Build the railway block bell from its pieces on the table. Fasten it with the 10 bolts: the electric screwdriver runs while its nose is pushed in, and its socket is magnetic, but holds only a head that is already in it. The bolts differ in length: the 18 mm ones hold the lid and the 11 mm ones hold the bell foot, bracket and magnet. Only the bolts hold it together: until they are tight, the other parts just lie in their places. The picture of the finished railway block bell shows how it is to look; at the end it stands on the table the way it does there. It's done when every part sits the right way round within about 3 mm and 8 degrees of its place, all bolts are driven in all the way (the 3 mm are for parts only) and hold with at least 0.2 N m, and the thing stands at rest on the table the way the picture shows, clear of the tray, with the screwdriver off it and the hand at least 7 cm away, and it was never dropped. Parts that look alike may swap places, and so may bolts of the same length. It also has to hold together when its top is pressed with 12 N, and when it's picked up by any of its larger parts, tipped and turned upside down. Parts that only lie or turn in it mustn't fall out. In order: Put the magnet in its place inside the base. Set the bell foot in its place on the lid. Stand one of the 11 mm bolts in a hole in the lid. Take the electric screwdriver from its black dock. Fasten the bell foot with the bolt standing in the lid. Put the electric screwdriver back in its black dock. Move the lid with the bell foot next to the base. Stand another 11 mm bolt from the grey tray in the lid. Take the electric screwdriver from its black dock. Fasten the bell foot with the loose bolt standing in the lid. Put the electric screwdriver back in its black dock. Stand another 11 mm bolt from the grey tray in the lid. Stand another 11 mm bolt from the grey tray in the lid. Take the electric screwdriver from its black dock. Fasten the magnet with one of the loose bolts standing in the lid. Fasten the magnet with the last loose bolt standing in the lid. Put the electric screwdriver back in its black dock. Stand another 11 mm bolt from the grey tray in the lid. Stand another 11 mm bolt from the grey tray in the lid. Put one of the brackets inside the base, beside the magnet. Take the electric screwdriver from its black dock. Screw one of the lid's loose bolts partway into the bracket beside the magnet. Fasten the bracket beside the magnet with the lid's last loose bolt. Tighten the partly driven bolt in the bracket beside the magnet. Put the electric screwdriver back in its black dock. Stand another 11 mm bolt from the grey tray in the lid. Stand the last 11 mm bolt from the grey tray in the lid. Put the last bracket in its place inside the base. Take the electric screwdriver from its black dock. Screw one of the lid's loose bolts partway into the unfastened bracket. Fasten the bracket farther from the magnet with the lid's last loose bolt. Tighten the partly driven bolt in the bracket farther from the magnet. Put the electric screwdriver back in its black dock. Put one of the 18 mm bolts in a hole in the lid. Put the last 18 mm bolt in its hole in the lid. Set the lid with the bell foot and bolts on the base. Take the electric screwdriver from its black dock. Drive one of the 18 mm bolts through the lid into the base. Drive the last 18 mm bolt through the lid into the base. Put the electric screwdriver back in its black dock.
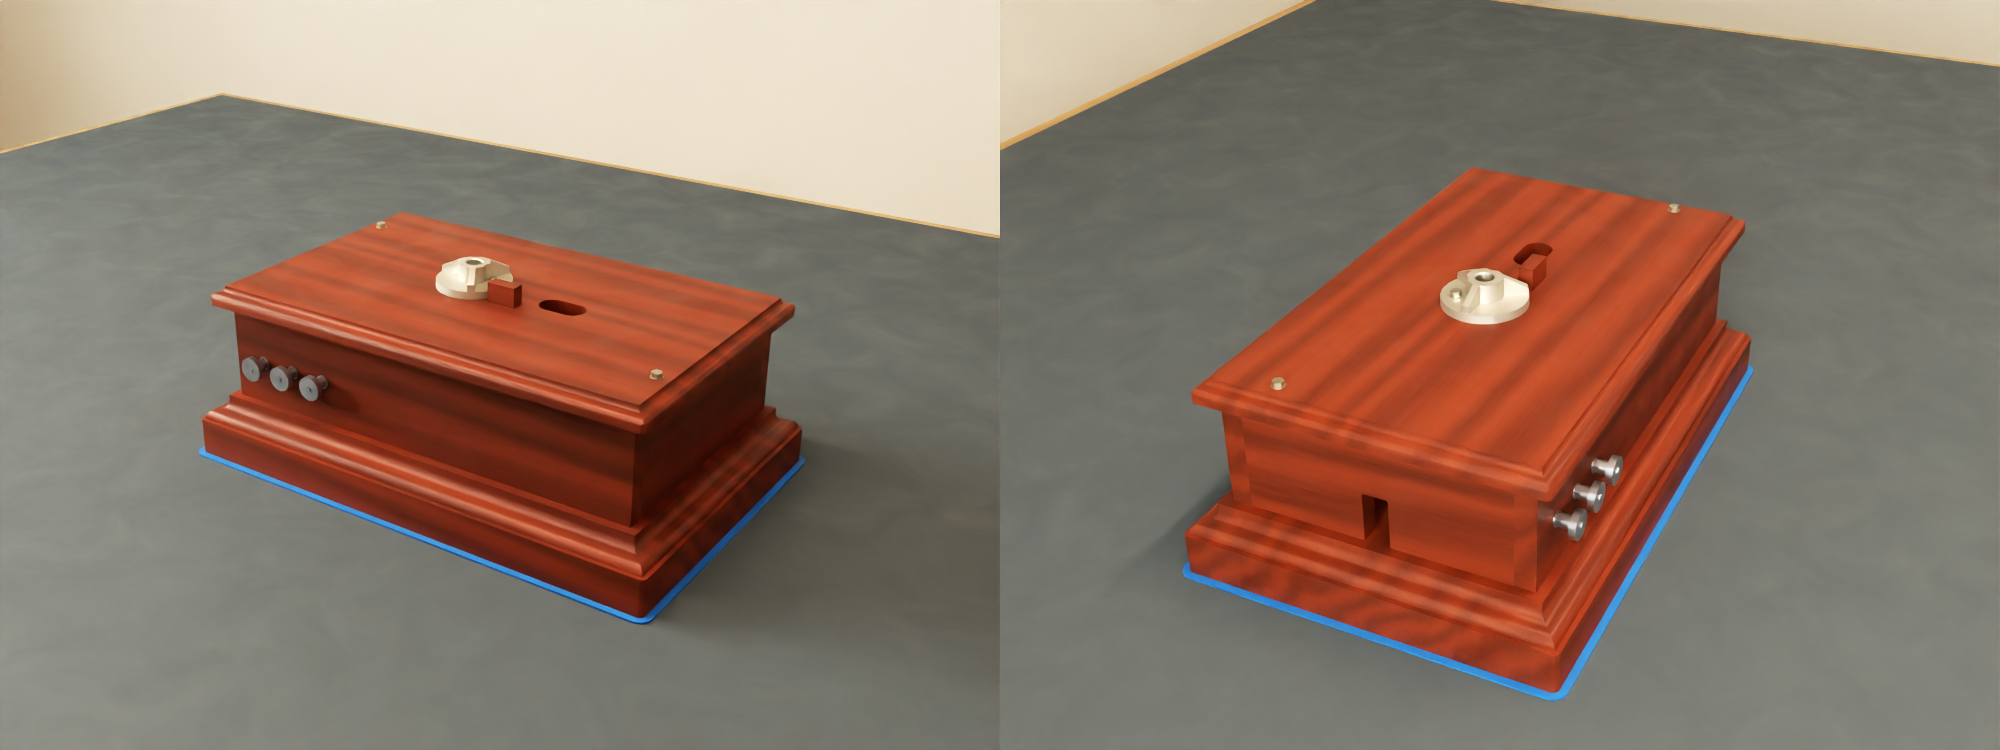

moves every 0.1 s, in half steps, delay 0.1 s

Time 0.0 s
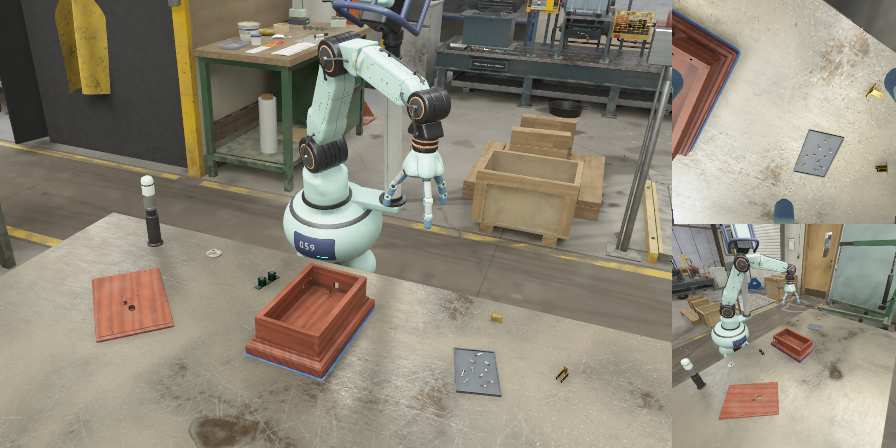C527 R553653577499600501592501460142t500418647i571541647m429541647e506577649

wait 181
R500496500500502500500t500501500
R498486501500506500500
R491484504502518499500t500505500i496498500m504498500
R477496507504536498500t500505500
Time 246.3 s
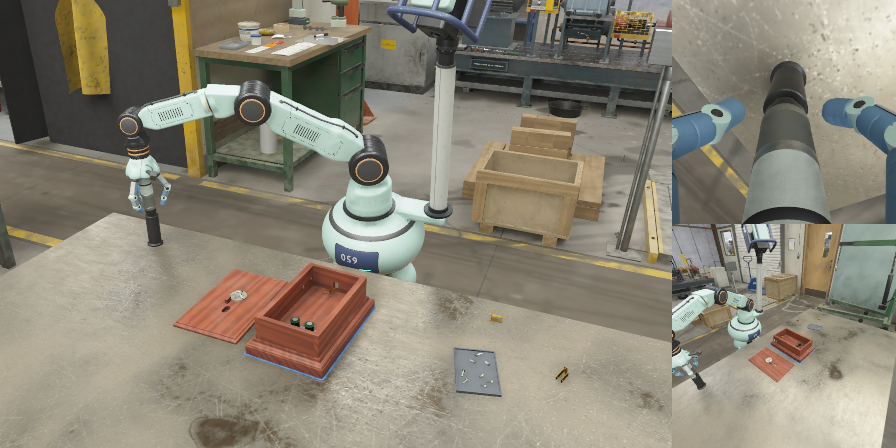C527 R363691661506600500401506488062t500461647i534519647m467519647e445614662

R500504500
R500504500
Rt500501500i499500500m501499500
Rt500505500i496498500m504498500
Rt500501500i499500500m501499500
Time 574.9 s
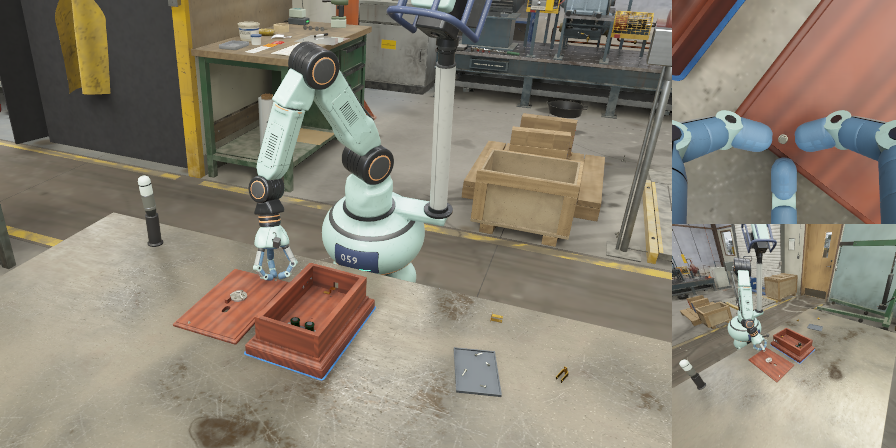C527 R462721604510594467404517522021t500482632i516509632m483510632e488582637

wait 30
R500498500
R500488500
R500476500
R500466500
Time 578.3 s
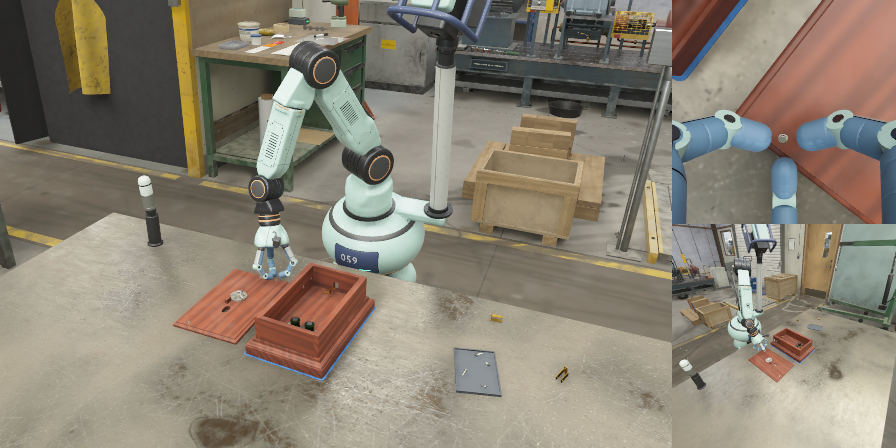C527 R462719604510594467404518522021t500482632i516509632m484510632e490580638

R503460501
R503466501
R500478500
R497490499
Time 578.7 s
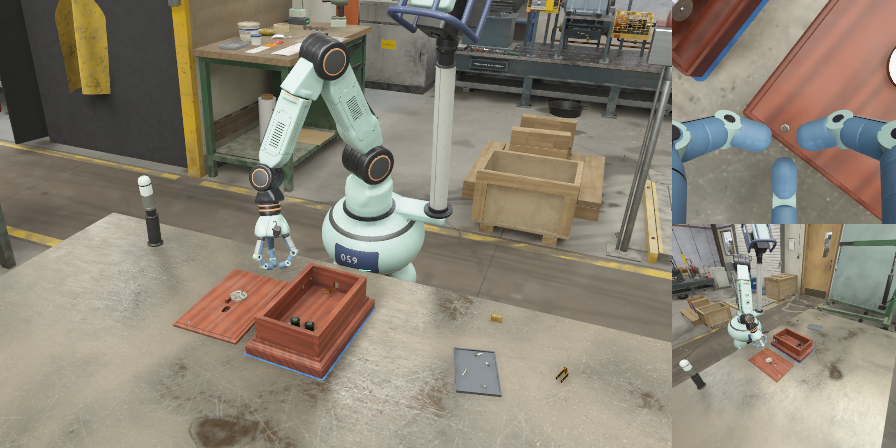C527 R463711604510594467404517522021t500482632i516509632m484510632e496576642

hold
R500500500
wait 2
Rt500500501m500500501
Rt500493507i506504507m494503507
Rt500475514i523513515m477513515
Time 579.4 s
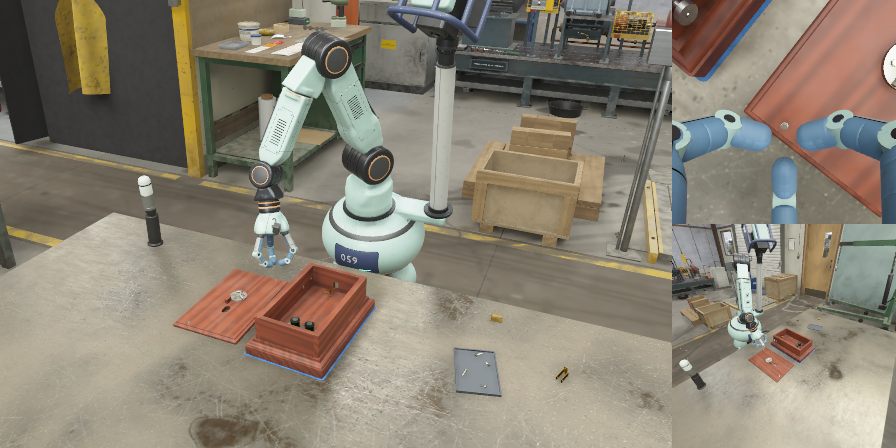C527 R462711604510594467404518522023t500480634i517510634m483510634e496576642

Rt500451516i540523516m461522516
Rt500450509i547527508m454527508
Rt500462500i533519500m468519500
Rt500480496i519511496m480511496
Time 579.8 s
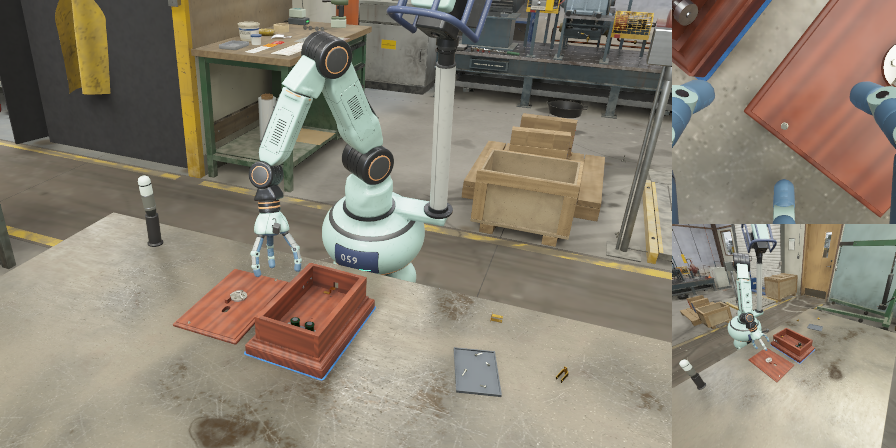C527 R462711604510594467404518522130t500427649i563537649m437537649e496576642

hold
hold
Rt500498500
Rt500499500
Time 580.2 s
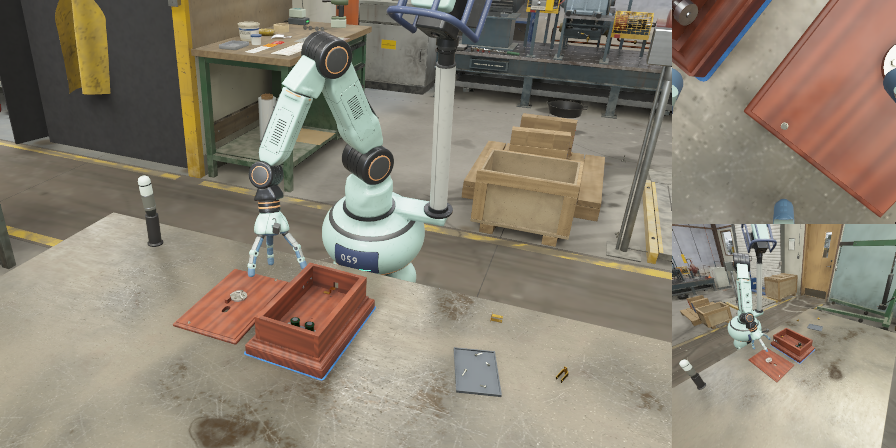C527 R462711604510594467404518522142t500418646i570541647m429541646e496576642

hold
Rt500503500i499500500m501500500
R502490499501498502500t500504501i495497502m505497502
R506478499499496503500t500508503i490494504m510494504
R523470493500488504500t500514504i481489505m519489505
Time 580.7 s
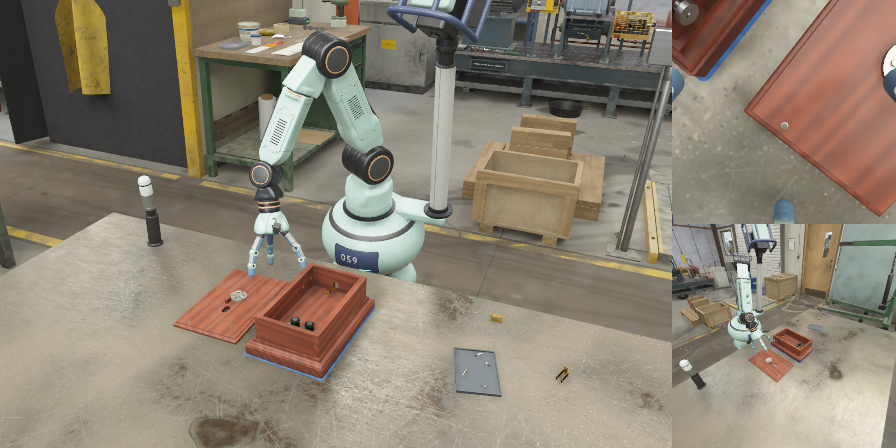C527 R463708604509594467404517520139t500421648i566538648m433538648e498575643

R545466486502480508500t500520504i473485504m527485504
R563462479503476510500t500517502i477487502m524487502
R578462477503472510500t500516500i479488499m521488499
R581464475502472508500t500510498i489494497m511494497
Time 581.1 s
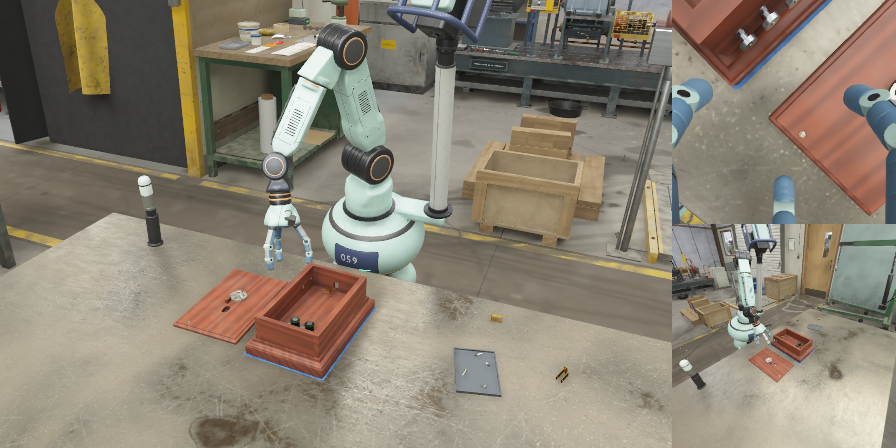C527 R474701601508595470401510506088t500441651i542524652m458524652e511569649

R583464474504470507500t500512497i488493495m512493495
R587468477504470507500t500506498i496497497m504497497
R587474477502470508500t500504498i502501498m498501498
R588476476502468508500t500497498i512507499m488507499
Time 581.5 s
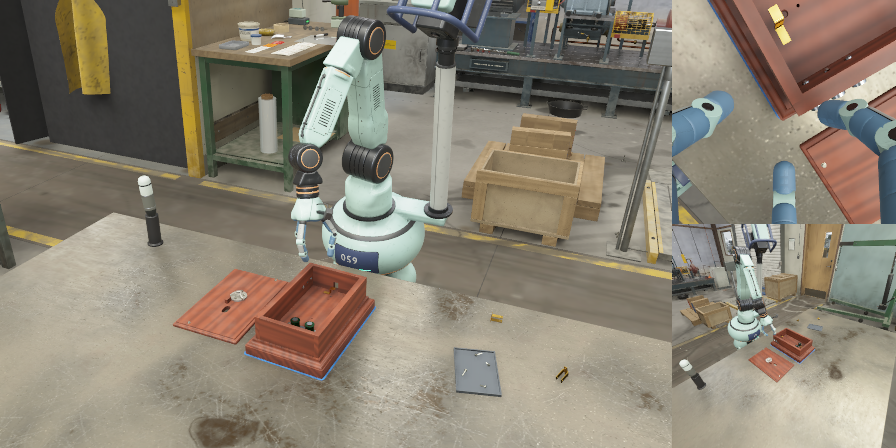C527 R492694596507596475401503484061t500453649i530517648m470517648e521566658

R591478476504466507500t500504498i505503499m495503499
R591480476504466507500t500502499i505503499m495503499
R592484474504466507500i497498499m503498499
R592488474504466507500t500505500i496497500m504497500
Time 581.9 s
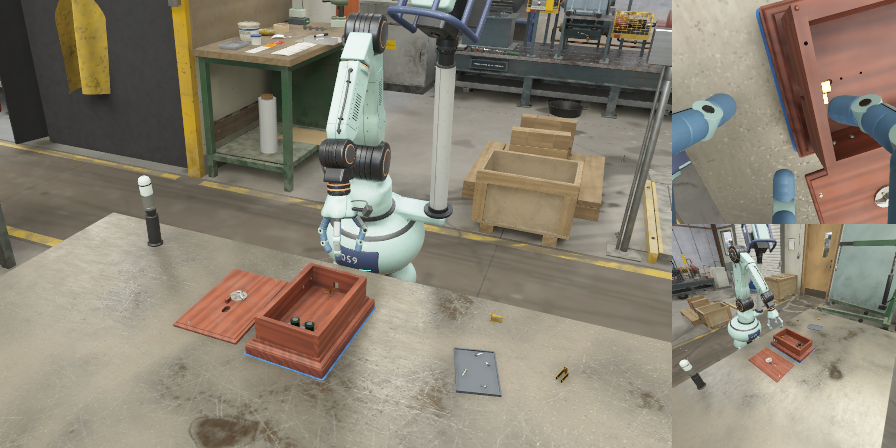C527 R512690591505598479409496459071t500455647i537522647m463522647e521566663

R592492474505466506500t500508500i494496500m506496500
R590494475504464504500t500512500i490494500m510494500
R588498476504464504500t500513500i490494500m510494500
R587504477504464504500t500513500i490494500m510494500
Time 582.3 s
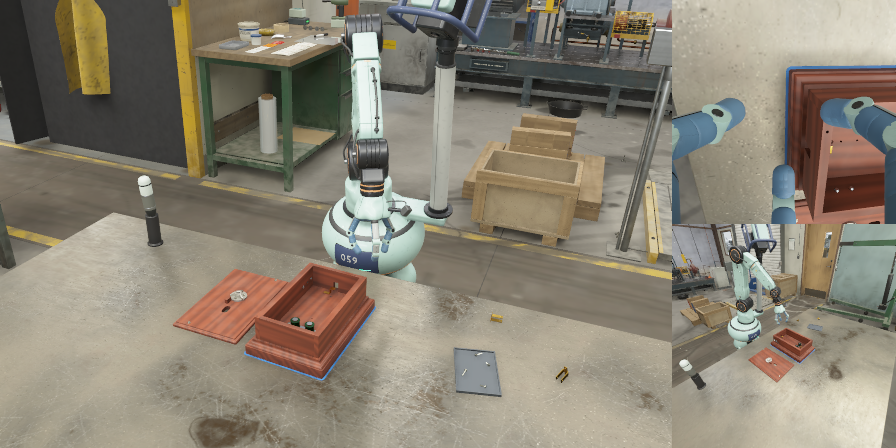C527 R532688585504598483423492437053t500465647i529517647m470517647e520566658

R588510478505464506500t500503499i497499499m503499499
R588512476505464506500t500509497i489494496m511494496
R588514474504464504500t500516493i480489490m520489490
R586518475504464503500t500523490i473484485m527484485
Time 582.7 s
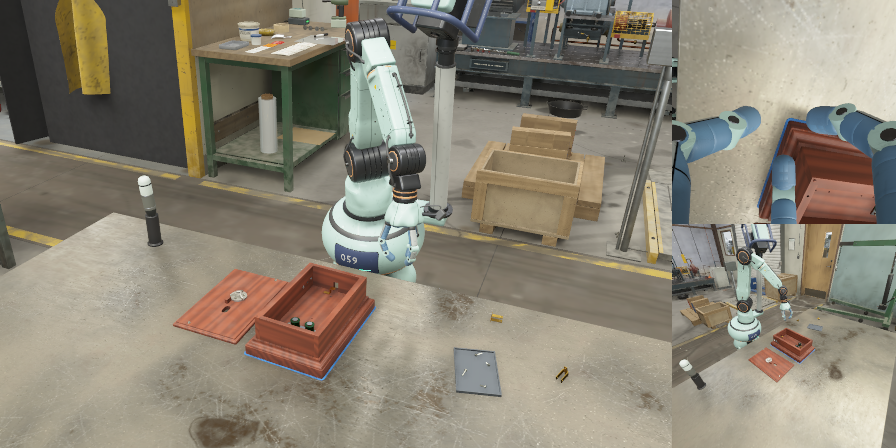C527 R551690580502599488444491418031t500476645i520511645m480511645e524569645

R586520475505466502500m521488488
R587524472506466504500t500510496i488493494m512493494
R587528472504466503500t500506499i491496497m509497497
R588530474504468503500t500489507i512509509m488509509
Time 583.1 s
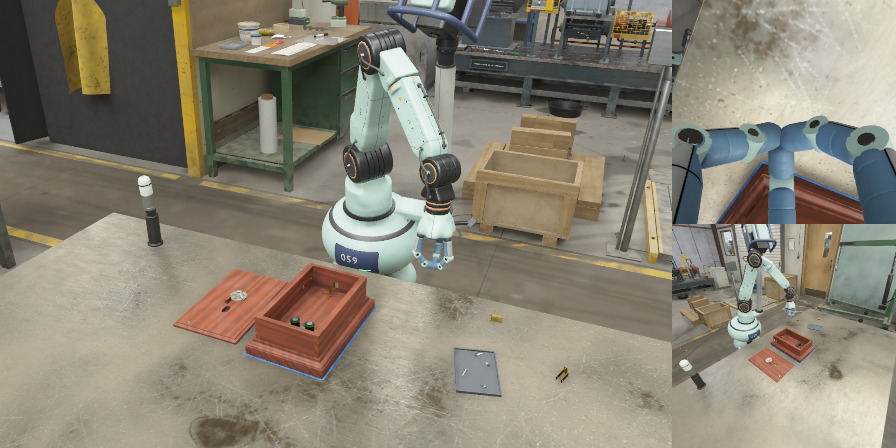C527 R570694574501600492468493406000t500491640i506501638m494501638e534575632

R584528476505470502500
R584530476505470502500
R584536476503468501500
R580538477503470501500
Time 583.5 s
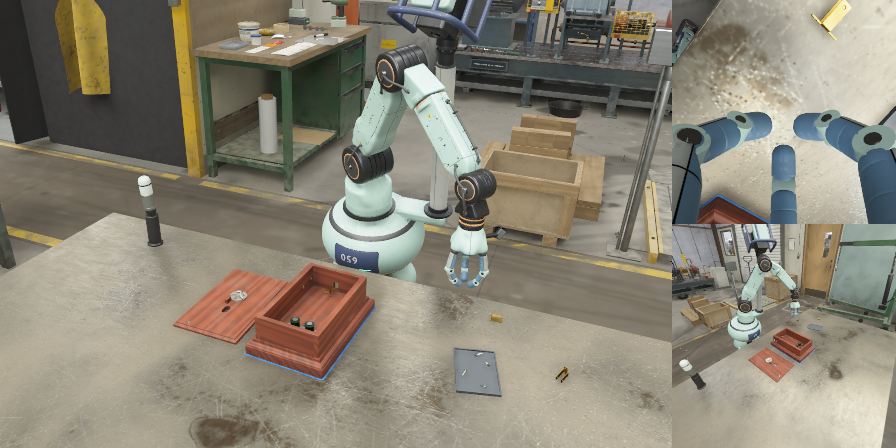C527 R589701568500600497491497400023t500480647i516510647m483509646e547584621

R574538478503474501500
R561536483504478500500
R547532487502482499500
R531524491502486499500
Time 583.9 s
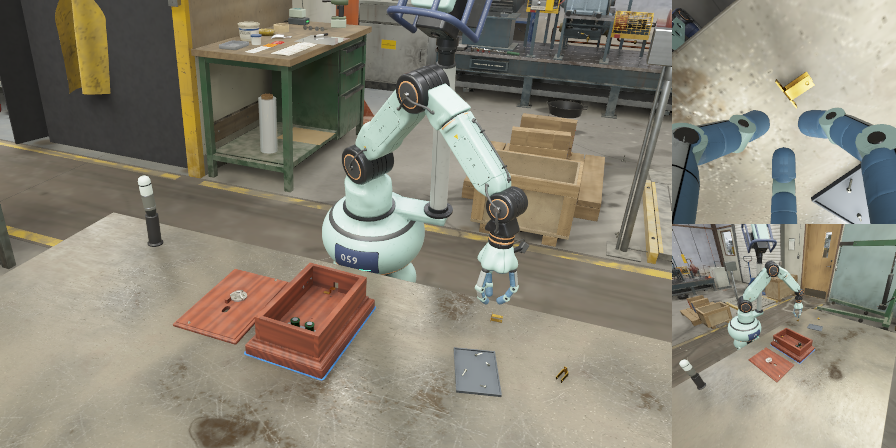C527 R604709564499600500510500400025t500480647i518510647m482510647e558593614

R517520494502488499500
R507512496499492498500
hold
hold
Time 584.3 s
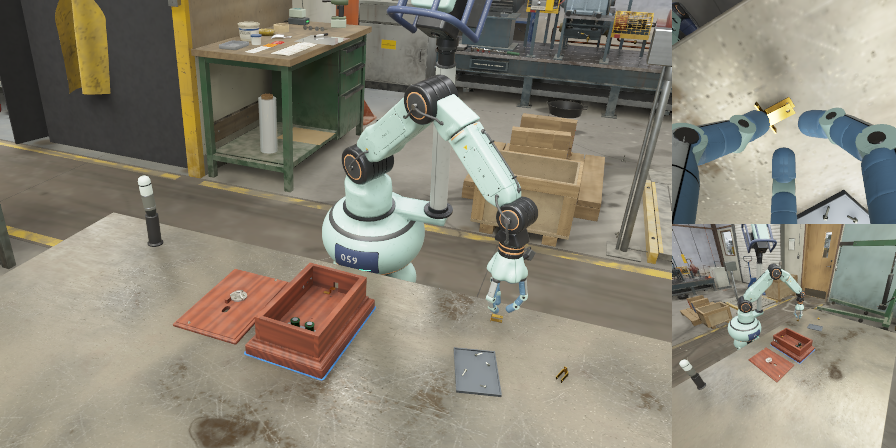C527 R607713563500600500517500402025t500480647i518510647m482510647e560596612

R500500500
hold
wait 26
R500504500
R501518502
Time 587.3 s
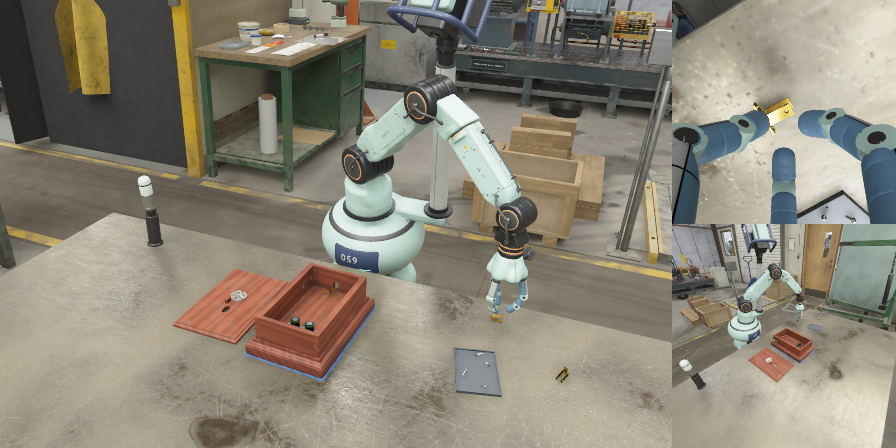C527 R607713563500600500517500402025t500480647i518510647m482510647e560596612

R504530503501500502500
R504530503
R501526502
R501522502
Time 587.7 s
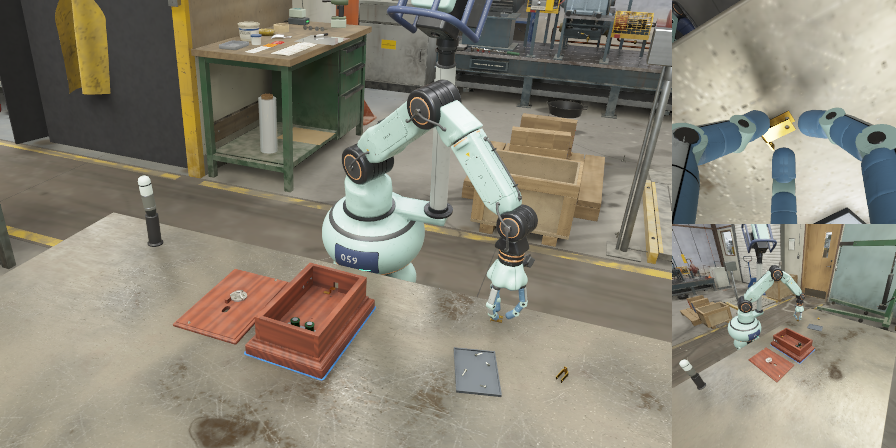C527 R608719564499600500517500402025t500480647i518510647m482510647e562599610

R500516500
R500508500
hold
hold
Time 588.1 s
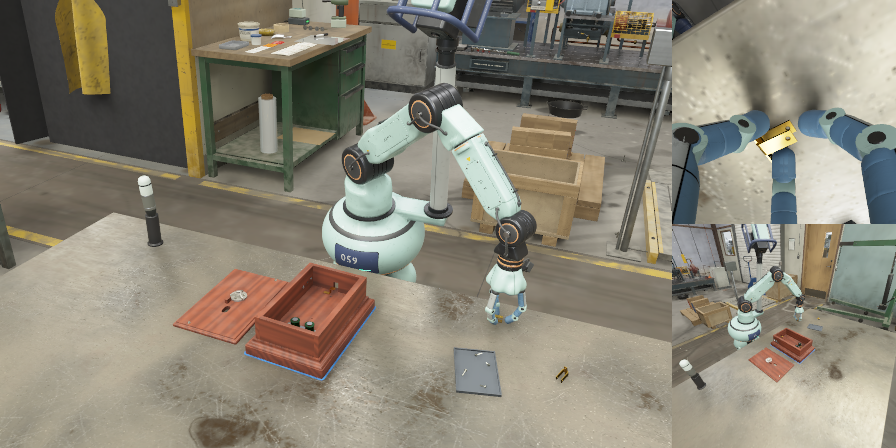C527 R608721564499600500517500402025t500480647i518510647m482510647e563600609

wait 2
Rt500505500i495497500m505497500
hold
Rt500505500i495497500m505497500
Rt500505500i495497500m505497500
Rt500505500i495497500m505497500
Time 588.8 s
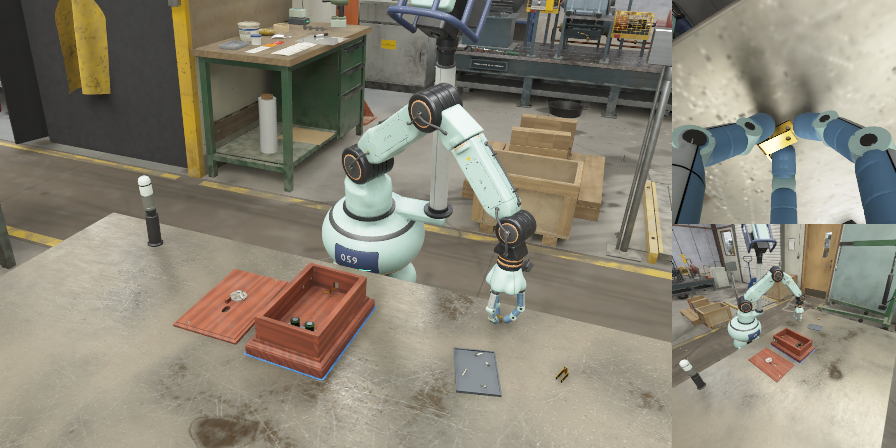C527 R608721564499600500517500402014t500485647i513508647m487507647e563600609

Rt500505500i495497500m505497500
Rt500505499i494497499m502499499
Rt500502499i497498498m503498498
Rt500504498i494496496m507496496
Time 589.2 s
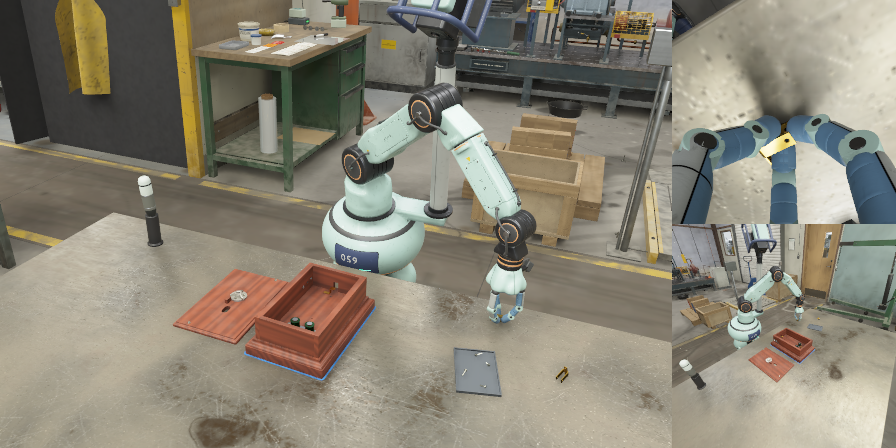C527 R608721564499600500517500402006t500489647i509505648m490506648e562600609

Rt500504498m508495496
Rt500504498i495497497
Ri496498498m506496497
Rm505496497
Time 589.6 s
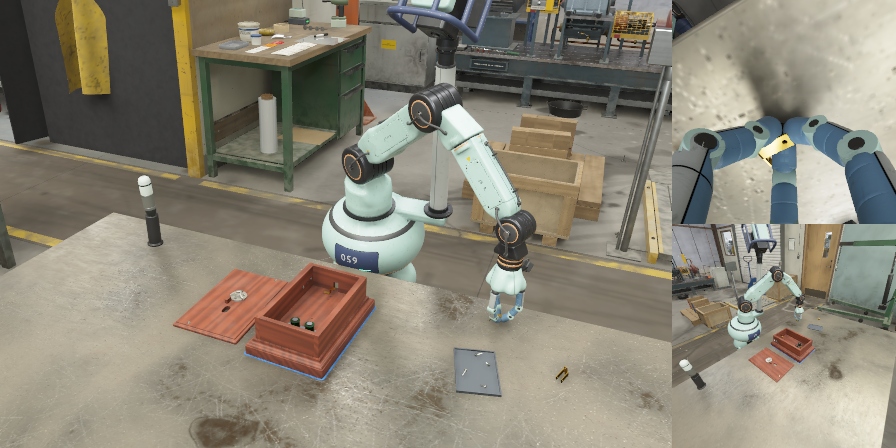C527 R608721564499600500517500402004t500489647i508504646m492505647e563600609

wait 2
Ri496499498
R500498500m505495497
R500488500
R498478501502496499500
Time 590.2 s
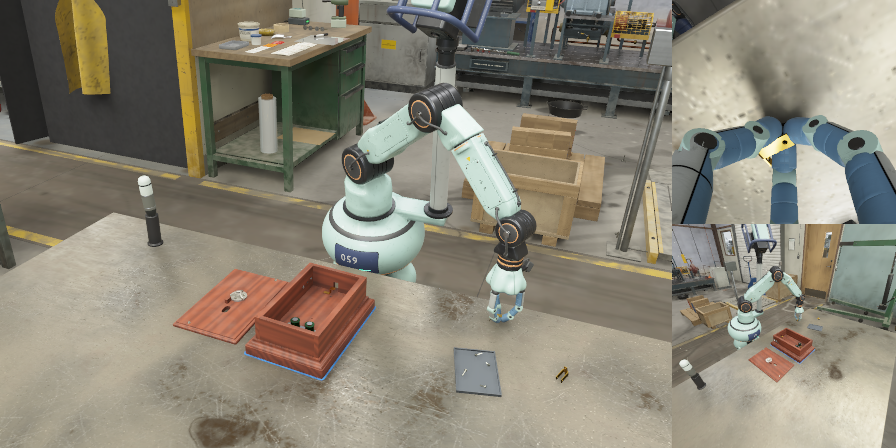C527 R608721564499600500517500402004t500489647i508504646m491505647e562599610

R494478501502480499500
R492486502503464496500
R489490501504454487500
R485494501509450473500
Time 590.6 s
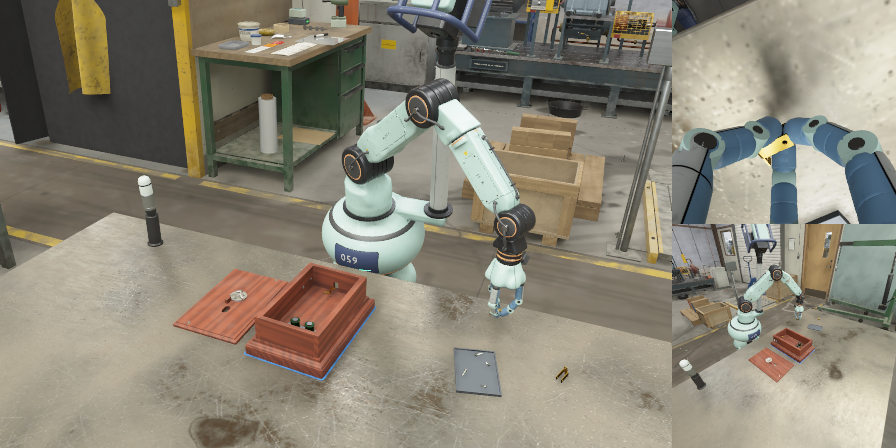C527 R606716564504600503541501409004t500489647i507504646m491505647e559597610

R485496501512456462500
R487498500515462454500
R488500499516470447500
R490500498518476442500m505495497
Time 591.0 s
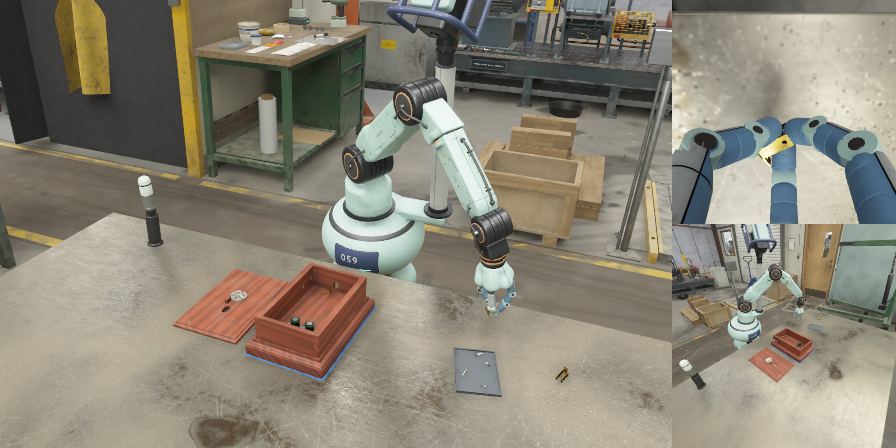C527 R605716565529594516563494423004t500489647i507504646m491505647e549597606

R490500498518480442500i497499499
R490502498515484441500t500504498
R491504500516488438500
R493504499517490440500
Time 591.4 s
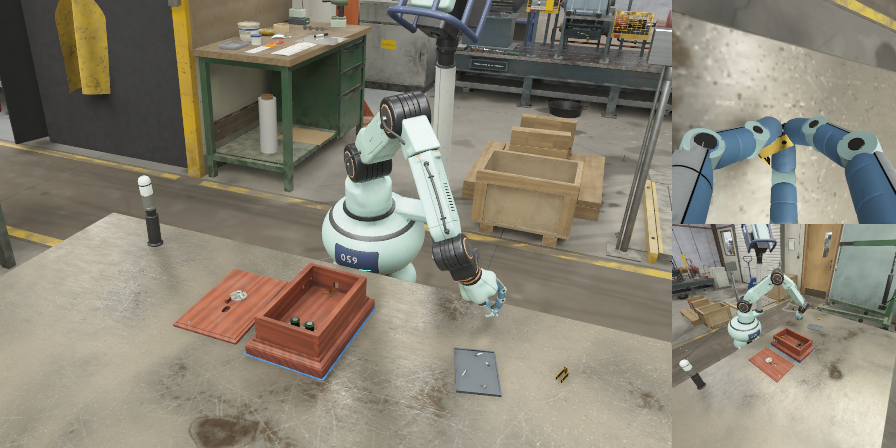C527 R604715565563571532566473430003t500489646i507504646m491505647e540607596

R495504498516492443500i498499499m505495497
R496506500516494447500
R496506500513496455500
R497508499511498463500
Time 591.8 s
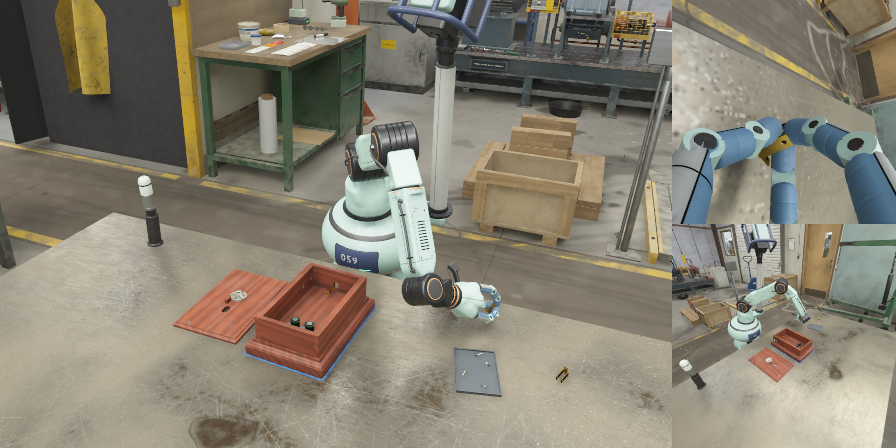C527 R603715565583536542555456429003t500490646i507504646m491505647e536623587

R499512503507498479500
R499516503504500489500t500505498
R501512502
hold
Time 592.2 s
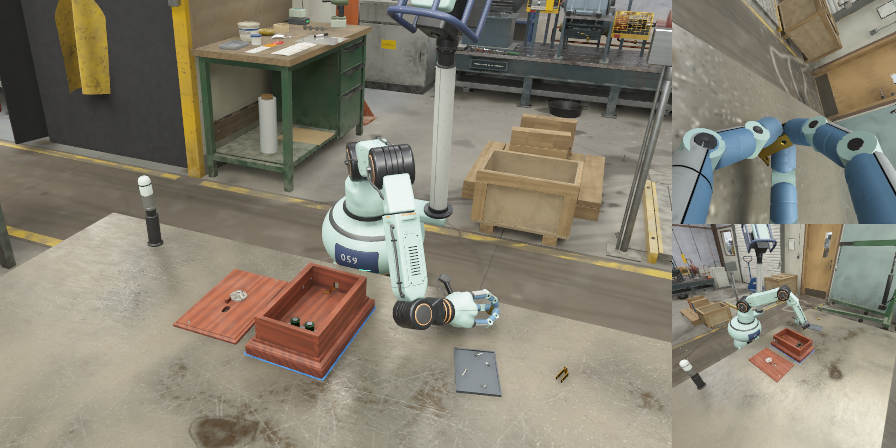C527 R603717565587522544549451428003t500490646i507504646m491505647e535630584

Ri499499499
hold
hold
hold
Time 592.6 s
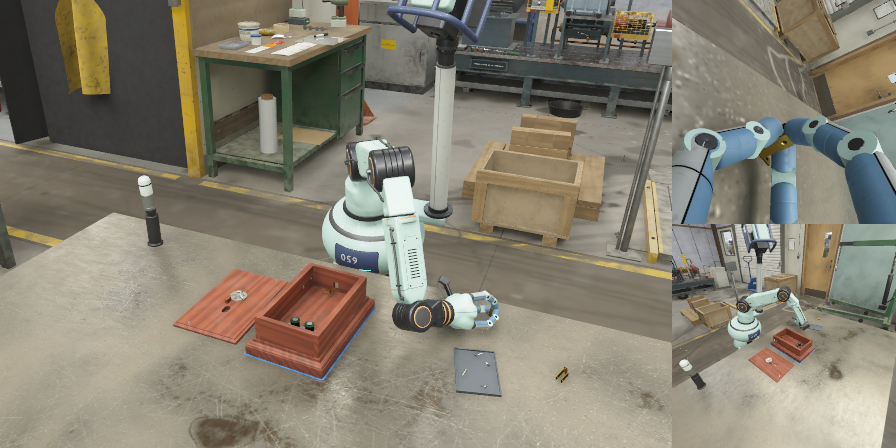C527 R603717565587522544549451428003t500490646i507505646m491505647e535631584

R500502500
R500504500
R500504500
R500504500
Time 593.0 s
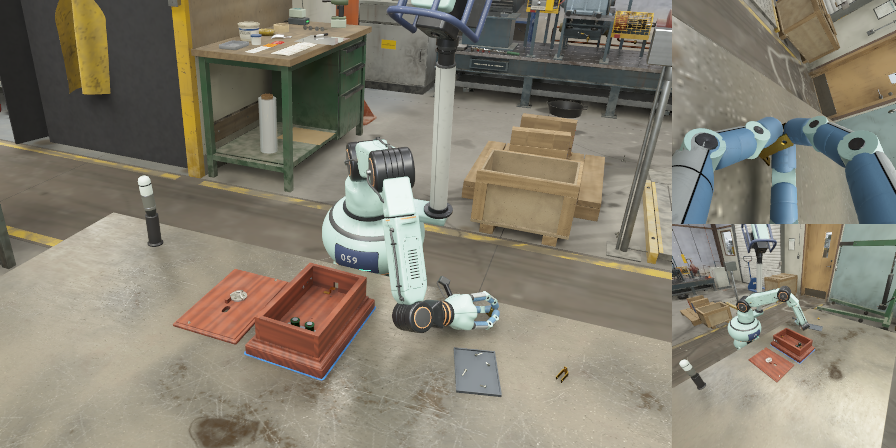C527 R603718565587522544549451428003t500490646i507505646m491505647e535631584

R500504500
R499504498
R500504500
R500504500
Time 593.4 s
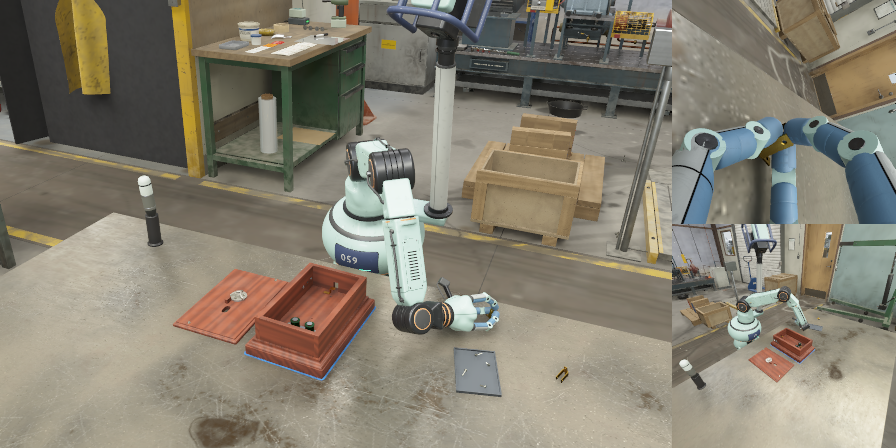C527 R603718565587522544549451428003t500490646i507505646m491505647e535632584

R500504500
hold
R500502500
hold
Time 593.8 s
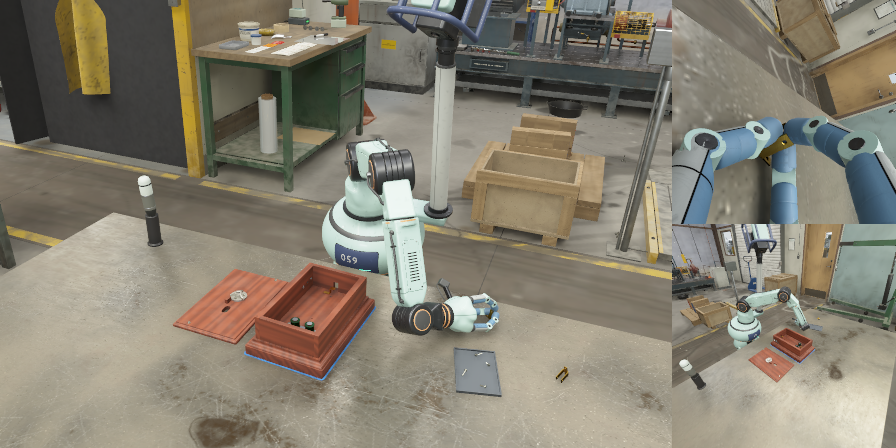C527 R603719565587522544549451428003t500490646i508505646m492505647e535632584

Ri498498499
R500500500
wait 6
Rt500502498i499499499m503497498
Rt500501500i499500500m500499500
Rt500498500i502501500m498501500
Rt500496500i504502500m496502500
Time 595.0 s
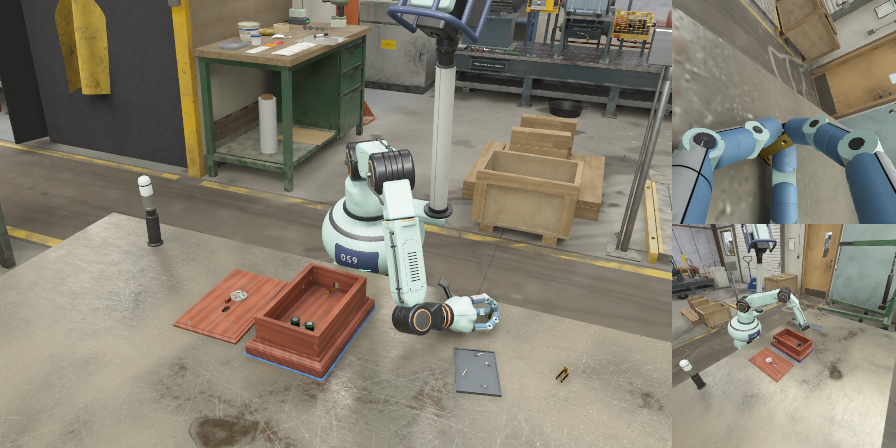C527 R603719565587522544549451428005t500489647i508505646m491506647e535632584

Rt500494500i506503500m495503500
Rt500494500m495503500
Rt500498500m497501500
Rm499500500
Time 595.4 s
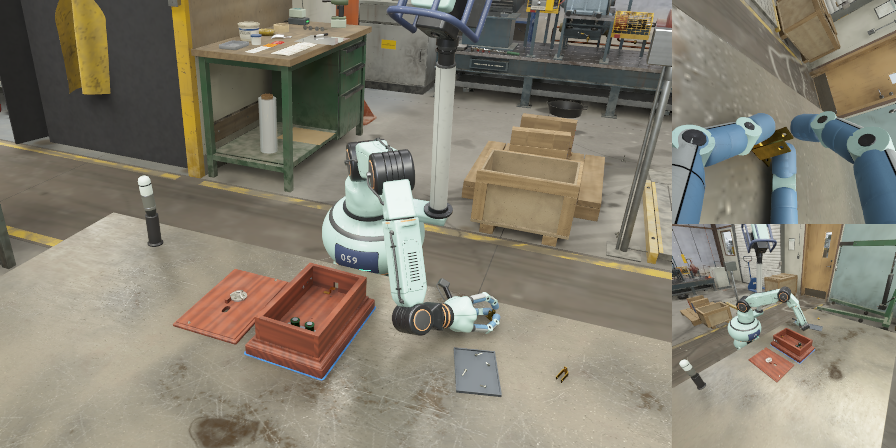C527 R603719565587522544549451428016t500483646i513508646m486508647e535632584

R500498500t500496500i504502500m497502500
R500494500t500495500
R500494500t500497500i503502500
hold
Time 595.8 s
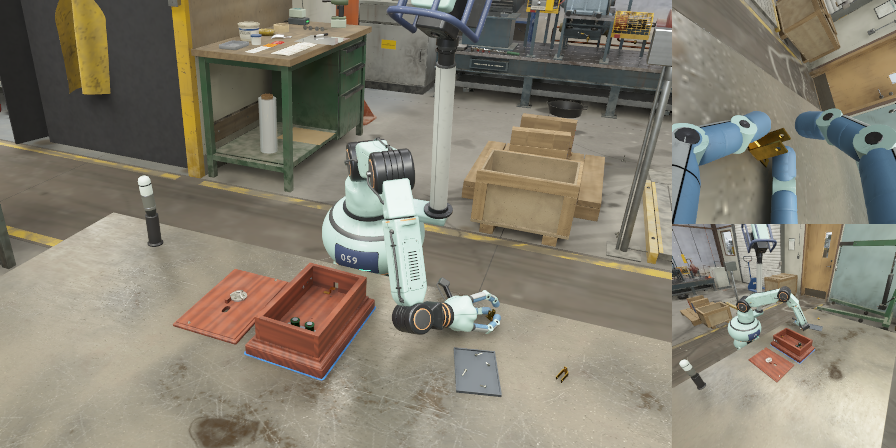C527 R603718565587522544549451428023t500479646i517509646m483510647e535632584

hold
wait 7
R500494500
R500484500
R500474500
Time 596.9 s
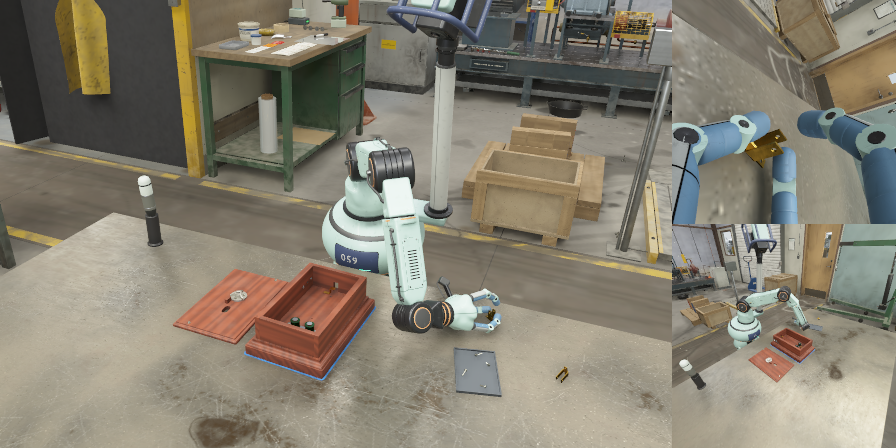C527 R603716565587522544549451428024t500480646i517510646m483510647e535630584

R499468498
R499470498503502519500
R501482502504506543500
R502488504506512555500
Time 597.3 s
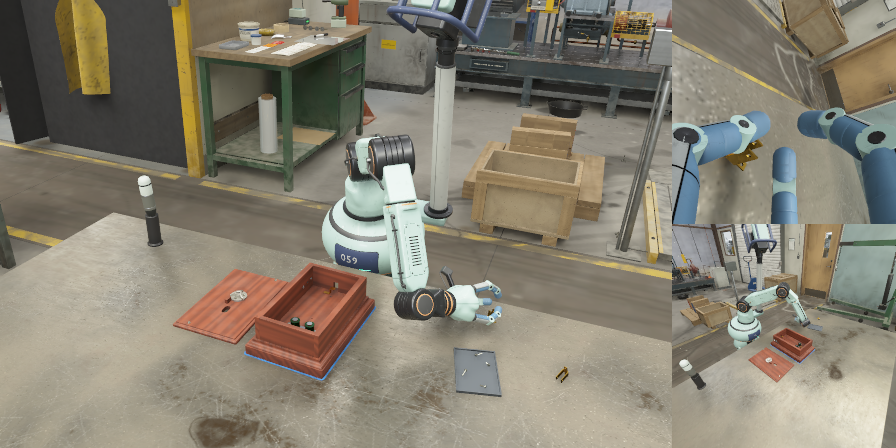C527 R603711565584534543554460426024t500480646i517510646m483510647e536620588

R501488502508518561500
R503488501508522561500
R504488503506524560500
R504488503506528557500
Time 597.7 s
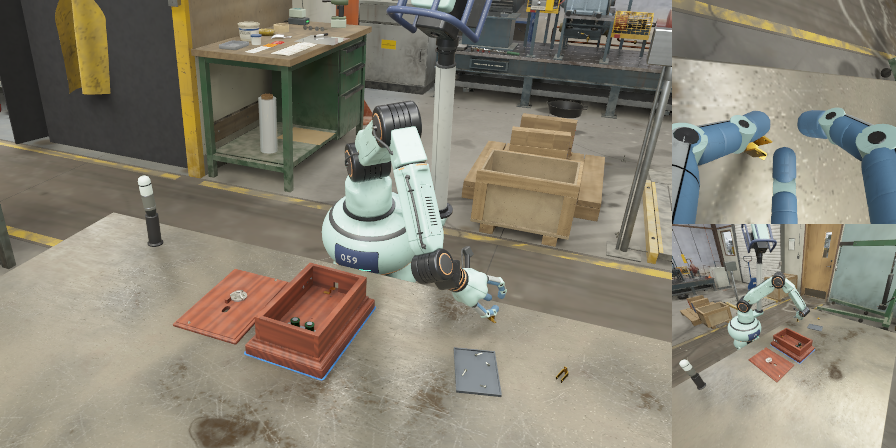C527 R603710566566567534553490416024t500480646i517510646m483510647e539603599

R504488503506534555500
R504490503505538554500
R504490503505540549500
R504490503505544545500
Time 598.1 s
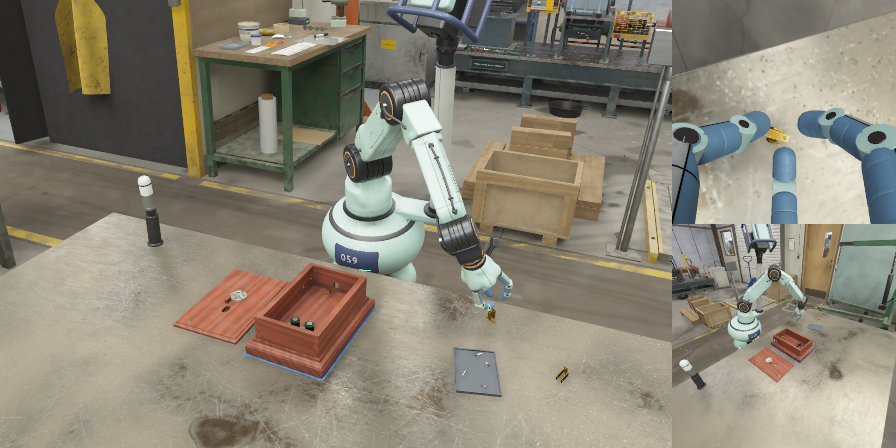C527 R603708566542588522527511404024t500480646i517510646m483510647e544594608

R502492504504550543500
R502492504502554539500
R504494503500556536500
R502496504499558530500
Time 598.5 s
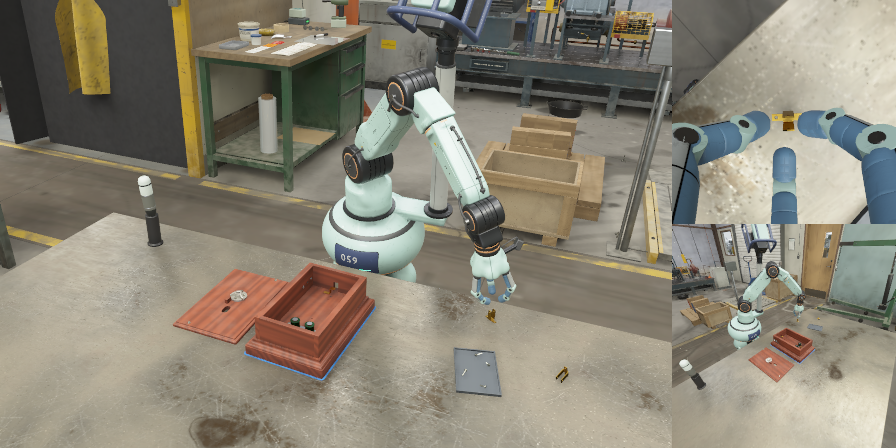C527 R602707566520597511484514402024t500480646i517510646m483510647e549590613

R500498504499560525500
R500498504500562522500
R502502504498562519500
R501506502498562514500
